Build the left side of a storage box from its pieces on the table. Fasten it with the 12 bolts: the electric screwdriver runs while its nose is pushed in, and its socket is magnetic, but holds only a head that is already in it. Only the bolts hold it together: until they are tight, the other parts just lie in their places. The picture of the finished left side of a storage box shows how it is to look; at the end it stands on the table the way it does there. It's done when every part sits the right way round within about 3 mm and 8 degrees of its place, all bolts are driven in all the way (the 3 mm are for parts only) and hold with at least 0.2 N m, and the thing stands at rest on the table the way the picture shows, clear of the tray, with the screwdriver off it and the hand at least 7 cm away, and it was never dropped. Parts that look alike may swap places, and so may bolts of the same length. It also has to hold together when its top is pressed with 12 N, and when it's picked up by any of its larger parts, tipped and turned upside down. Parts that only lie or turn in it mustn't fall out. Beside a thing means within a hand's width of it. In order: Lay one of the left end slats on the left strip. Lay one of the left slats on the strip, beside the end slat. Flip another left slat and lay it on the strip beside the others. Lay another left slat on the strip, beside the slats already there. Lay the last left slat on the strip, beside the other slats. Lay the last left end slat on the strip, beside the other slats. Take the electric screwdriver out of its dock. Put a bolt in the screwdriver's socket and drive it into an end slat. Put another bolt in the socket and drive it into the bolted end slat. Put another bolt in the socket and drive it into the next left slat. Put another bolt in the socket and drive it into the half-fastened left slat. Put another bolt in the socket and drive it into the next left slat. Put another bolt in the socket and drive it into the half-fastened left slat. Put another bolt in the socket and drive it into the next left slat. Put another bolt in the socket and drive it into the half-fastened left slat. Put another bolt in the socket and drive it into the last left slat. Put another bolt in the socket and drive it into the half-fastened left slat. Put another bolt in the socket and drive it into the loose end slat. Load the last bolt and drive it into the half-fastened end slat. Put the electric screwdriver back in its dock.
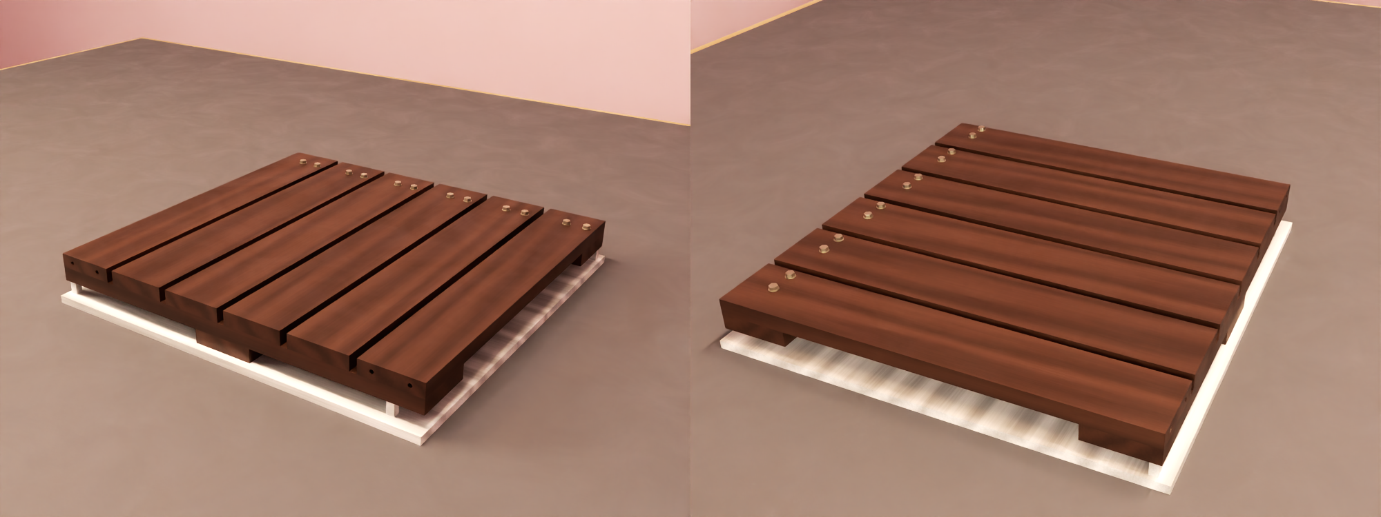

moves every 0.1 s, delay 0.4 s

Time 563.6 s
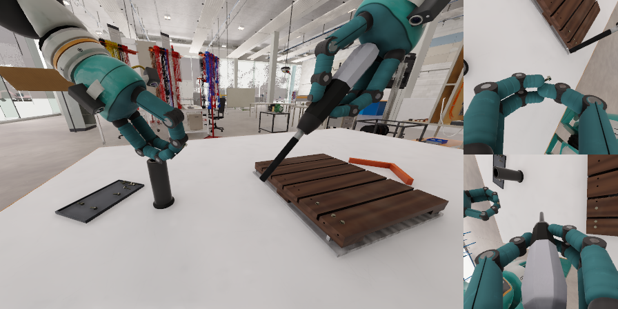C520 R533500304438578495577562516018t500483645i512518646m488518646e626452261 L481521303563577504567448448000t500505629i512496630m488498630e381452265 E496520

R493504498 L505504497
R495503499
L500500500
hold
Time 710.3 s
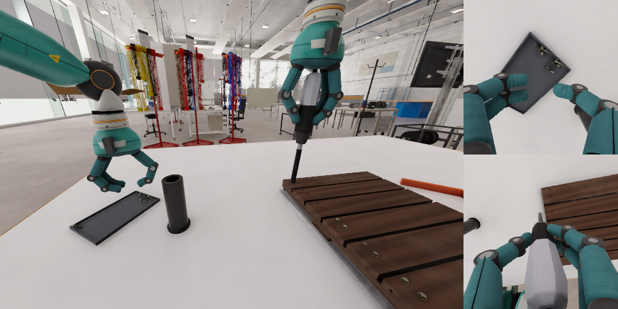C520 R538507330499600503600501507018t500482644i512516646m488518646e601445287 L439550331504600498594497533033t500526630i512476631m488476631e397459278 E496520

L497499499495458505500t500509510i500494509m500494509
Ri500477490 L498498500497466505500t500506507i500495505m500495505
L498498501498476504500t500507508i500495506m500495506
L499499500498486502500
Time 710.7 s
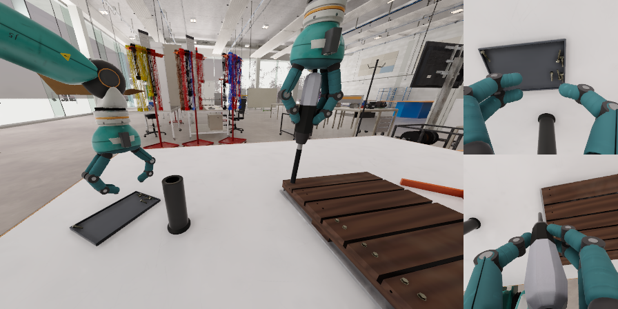C520 R538507330499600503600501507018t500482644i512516646m488518646e601445287 L438549331502600492547506588048t500533631i512468634m488468633e400457280 E496520

L500500500499494501500
Lm500500501
L500500500
hold
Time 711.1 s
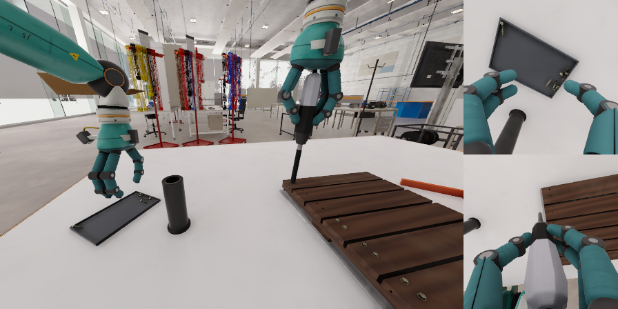C520 R538508330499600503600501507018t500482644i512516646m488518646e601445287 L437548331501599487497513599066t500542641i512459643m488459643e402457281 E496520

hold
hold
hold
hold
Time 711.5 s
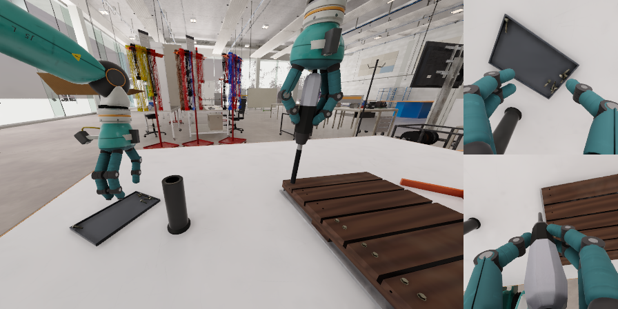C520 R538508330499600503600501507018t500482644i512516646m488518646e601445287 L437548331501599486492514599070t500544644i512457645m488457645e402457281 E496520

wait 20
L500503500
L501507499500499500500
L501512498
Ri500477489 L500516499500499499500
L500515499
L501511499500499500500
L501506498
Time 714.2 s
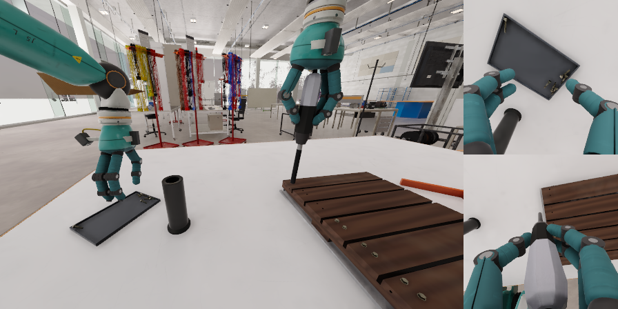C520 R538508330499600503600501507018t500482644i512516646m488518646e601445287 L437550331501599486491514599070t500544644i512457645m488457645e403458282 E496520

L501504495
L501502492
L501501491e497494498
L501501490
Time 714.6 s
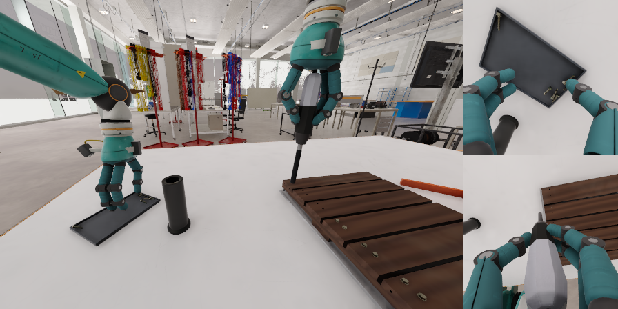C520 R538508330499600503600501507018t500482644i512516646m488518646e601445287 L437556330502599486490514599070t500544644i512457645m488457645e403461282 E496520

L501500489
L501500489t500499500
L501499491
L501495494500501500500t500498500
